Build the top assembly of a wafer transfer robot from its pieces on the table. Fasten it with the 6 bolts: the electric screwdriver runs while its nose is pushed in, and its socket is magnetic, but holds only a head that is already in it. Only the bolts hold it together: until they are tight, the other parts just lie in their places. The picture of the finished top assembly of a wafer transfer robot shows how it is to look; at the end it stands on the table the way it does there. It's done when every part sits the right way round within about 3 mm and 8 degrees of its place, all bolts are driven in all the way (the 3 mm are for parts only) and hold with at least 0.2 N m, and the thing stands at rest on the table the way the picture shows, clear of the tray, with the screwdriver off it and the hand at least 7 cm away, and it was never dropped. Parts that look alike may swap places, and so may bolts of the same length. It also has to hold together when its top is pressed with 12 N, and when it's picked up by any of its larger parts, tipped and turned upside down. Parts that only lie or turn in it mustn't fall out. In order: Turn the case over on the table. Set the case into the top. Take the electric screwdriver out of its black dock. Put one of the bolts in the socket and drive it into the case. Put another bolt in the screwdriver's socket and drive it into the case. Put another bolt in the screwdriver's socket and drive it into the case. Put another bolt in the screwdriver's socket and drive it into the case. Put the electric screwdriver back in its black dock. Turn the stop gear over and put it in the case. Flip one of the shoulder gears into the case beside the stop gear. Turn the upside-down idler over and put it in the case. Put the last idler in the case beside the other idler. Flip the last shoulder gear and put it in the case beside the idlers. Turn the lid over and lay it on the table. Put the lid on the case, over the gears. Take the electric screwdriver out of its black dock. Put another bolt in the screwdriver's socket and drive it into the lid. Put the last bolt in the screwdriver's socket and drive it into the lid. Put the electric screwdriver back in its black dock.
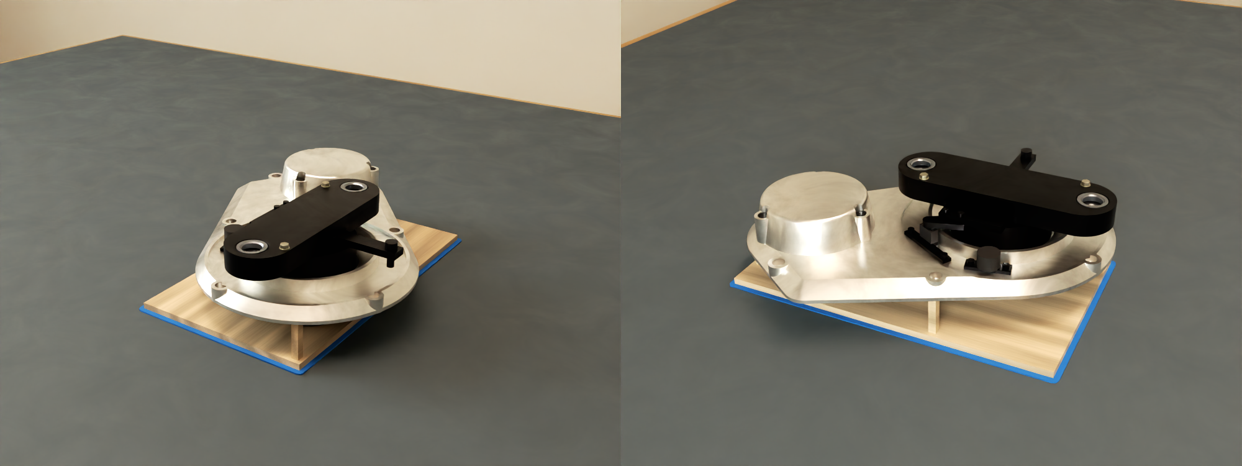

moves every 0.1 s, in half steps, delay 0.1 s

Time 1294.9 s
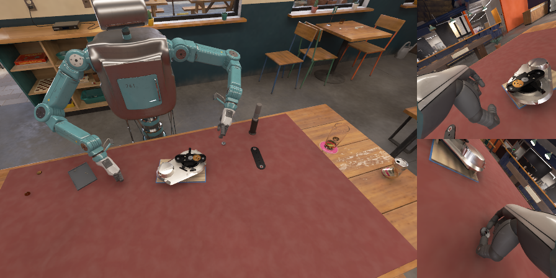C545 R386712390501600499573498431011t517529606i518565607m506544567e306648441 L515670428467593482496518598033t516486609i515420610m506457574e534619531

hold
Re508520521
hold
hold
hold
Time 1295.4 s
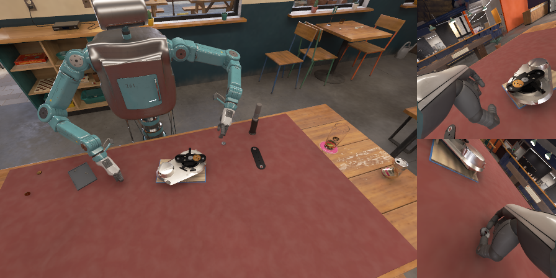C545 R386712390501600499573498432011t517529606i518565607m506544567e307651443 L515670428467593482496518598033t516486609i515420610m506457574e534619531

hold
R500500500
R500496500
R500490500t501503499i501497499
R500484500t501504499
R500480500i501496499
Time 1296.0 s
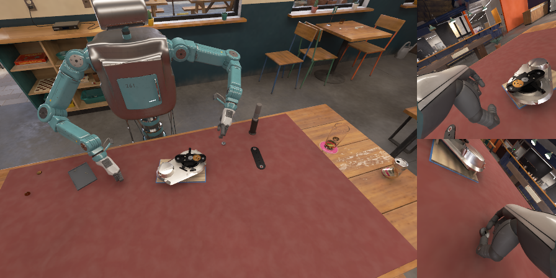C545 R386712390501600499573499431011t517529606i518565607m506544567e307651443 L515670428467593482496518598033t516486609i515420610m506457574e534619531

R500476500t500505498m500500499
R500478500t500506498i500495498m500500498
R500486500i500494498m500500497
hold
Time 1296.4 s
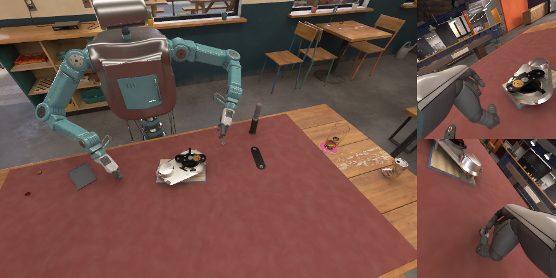C545 R386707390501600499573498431010t517529606i518565607m506544566e306649442 L515670428467593482496518598033t516486609i515420610m506457574e534619531

Rt501506498m500501498
hold
Ri501494497
hold
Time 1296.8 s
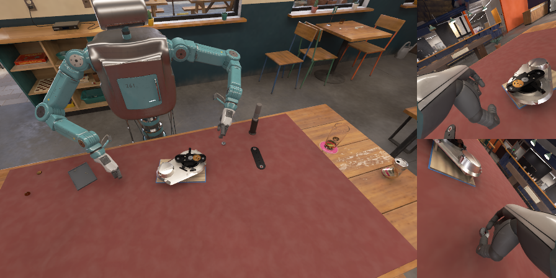C545 R386706390501600499573498431011t517529607i517565608m506545563e305649442 L515670428467593482496518598033t516486609i515420610m506457574e534619531

hold
hold
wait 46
Rt500506497
hold
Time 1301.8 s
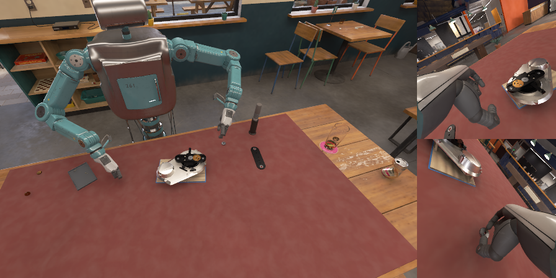C545 R386706390501600499573498431011t517529607i518565608m506545563e305649442 L515670428467593482496518598033t516486609i515420610m506457574e534619531

hold
Rt500506498
hold
hold
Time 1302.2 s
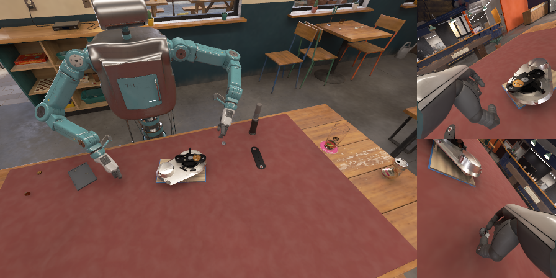C545 R386706390501600499573498431011t517529607i518565608m506545563e305649442 L515670428467593482496518598033t516486609i515420610m506457574e534619531

hold
hold
R500498500502500500500 L498500498t500499500
R500490500506504499500 L492500495i500501499
R502480498510508495500 L486500495
